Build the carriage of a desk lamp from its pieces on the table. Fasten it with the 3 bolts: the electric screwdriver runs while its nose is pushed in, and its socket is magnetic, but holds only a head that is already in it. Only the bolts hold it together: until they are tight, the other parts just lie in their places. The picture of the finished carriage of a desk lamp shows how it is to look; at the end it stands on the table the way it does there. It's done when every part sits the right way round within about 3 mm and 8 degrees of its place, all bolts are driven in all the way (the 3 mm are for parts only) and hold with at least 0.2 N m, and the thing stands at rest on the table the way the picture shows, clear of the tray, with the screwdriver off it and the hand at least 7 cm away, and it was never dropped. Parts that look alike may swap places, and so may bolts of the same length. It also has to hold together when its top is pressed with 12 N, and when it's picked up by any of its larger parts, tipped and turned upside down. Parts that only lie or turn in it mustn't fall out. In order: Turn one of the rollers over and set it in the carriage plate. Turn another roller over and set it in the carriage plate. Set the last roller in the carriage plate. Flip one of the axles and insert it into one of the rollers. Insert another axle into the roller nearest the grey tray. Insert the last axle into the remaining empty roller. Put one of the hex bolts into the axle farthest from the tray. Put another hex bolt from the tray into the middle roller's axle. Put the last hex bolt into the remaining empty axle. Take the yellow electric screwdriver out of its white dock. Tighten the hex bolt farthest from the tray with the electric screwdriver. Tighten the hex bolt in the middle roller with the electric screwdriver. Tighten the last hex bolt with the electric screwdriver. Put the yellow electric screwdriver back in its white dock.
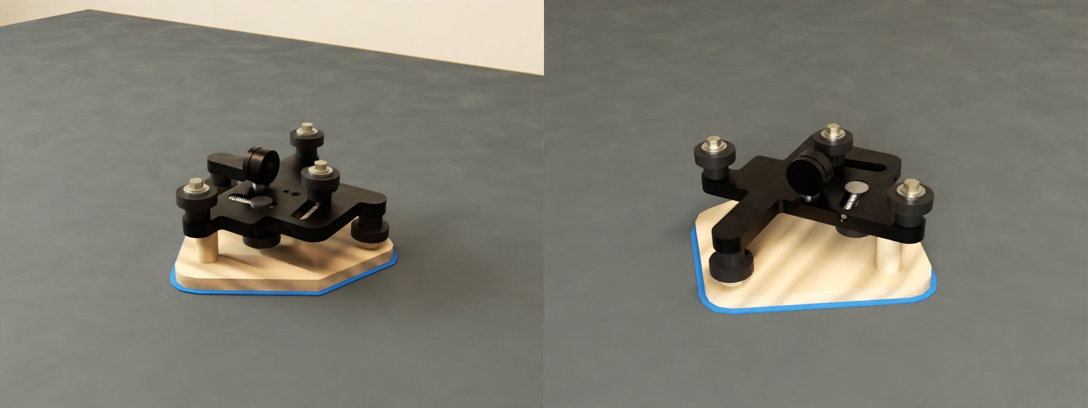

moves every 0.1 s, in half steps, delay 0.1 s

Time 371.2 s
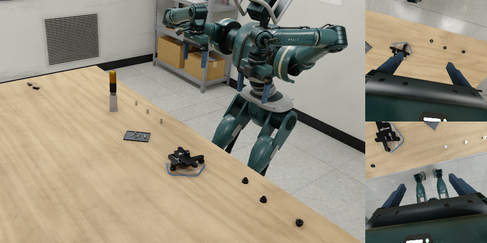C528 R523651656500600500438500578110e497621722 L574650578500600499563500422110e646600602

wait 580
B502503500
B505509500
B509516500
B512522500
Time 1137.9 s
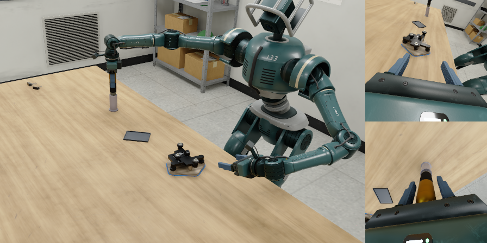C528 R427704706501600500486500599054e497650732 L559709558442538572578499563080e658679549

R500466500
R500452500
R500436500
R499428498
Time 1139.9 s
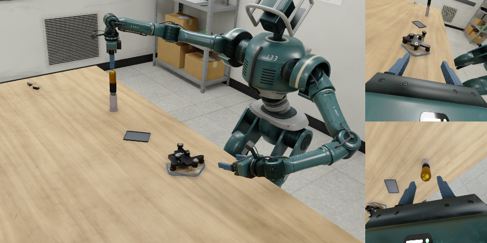C528 R427679706501600501485500599054e496640729 L559709558442538572578499563080e658679549

done
